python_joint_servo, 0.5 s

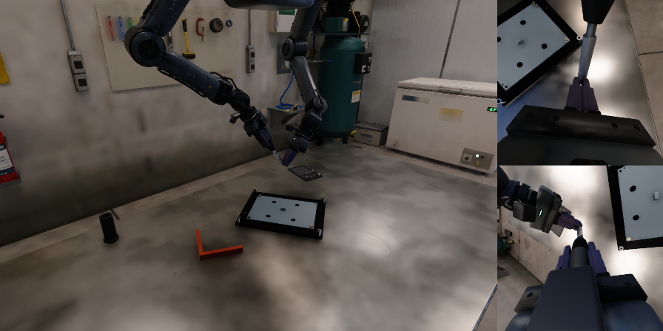R joints -20 39 -78 106 15 -28 38, 12 -20 229, 15 54 -83, 49 -77 -41, 32. L joints -34 4 -6 76 -46 -34 109, 37 67 117, -13 -58 -80, -96 29 -5, 5. Torso joints 775. Base. Camera 814 -782 608, -70 58 -40, 64 77 -1
right.servo_j([-0.350, 0.689, -1.359, 1.841, 0.260, -0.481, 0.668])
right.gripper.move(0.032)
left.servo_j([-0.600, 0.077, -0.105, 1.318, -0.796, -0.598, 1.903])
left.gripper.move(0.005)
torso.move(0.775)
base.move(0.000, 0.000, 0.000)

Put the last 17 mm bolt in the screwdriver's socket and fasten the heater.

right.servo_j([-0.408, 0.677, -1.269, 1.846, 0.199, -0.477, 0.966])
right.gripper.move(0.022)
left.servo_j([-0.597, 0.062, -0.083, 1.313, -0.812, -0.625, 1.957])
left.gripper.move(0.000)
